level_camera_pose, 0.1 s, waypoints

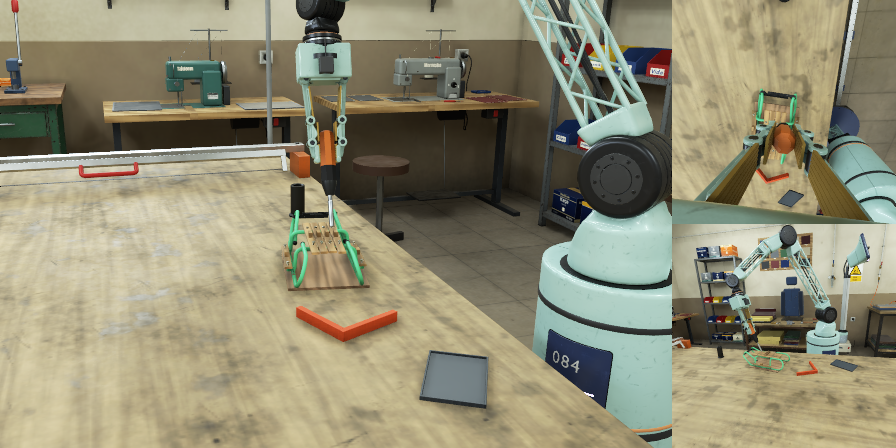R -16 315 1556, 6 96 -28, 99 -1 15, 33. Base. Camera 547, 0 30 95, 100 -1 0
R496579639506596472599499515033 B500500500

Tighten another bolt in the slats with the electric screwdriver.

R496579640505596471599499515000
